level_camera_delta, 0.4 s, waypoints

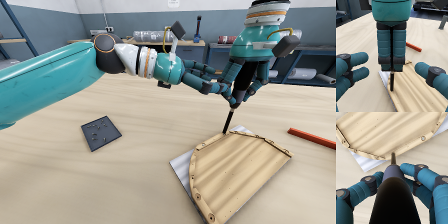R 183 140 261, 3 100 -6, -100 3 -6, 19, tips 0 -17 144, 12 19 146, -12 18 146. L 113 97 259, 97 25 6, 6 0 -100, 62, tips 0 40 139, 12 -39 140, -12 -39 140. Base. Head 12 36. Camera 298, 0 59 81, 100 0 0

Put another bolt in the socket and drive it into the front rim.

R500502500500500500485t500528485i500475489m500476489 L500500500500500500499t500500500i500500500m500500500 B500500500 E500500
